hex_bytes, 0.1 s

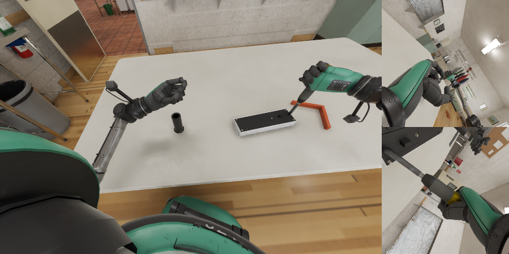R 409 287 433, -1 9 100, -100 7 -1, 0, tips 35 63 103, 20 36 71, 6 35 70, -9 31 65, -22 30 63. L -34 250 309, 87 -27 -41, -41 5 -91, 15, tips 18 -26 107, 18 -68 108, 6 -44 74, -9 -41 66, -21 -39 59. Base. Head 20 46. Camera 487, -5 82 57, 100 6 0

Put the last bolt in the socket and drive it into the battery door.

807801803800800800FFF7FB80D7FD800800800800800800800800800800800800800800800800800800D7C800800800800800800800800800800800800800800800800800800800800
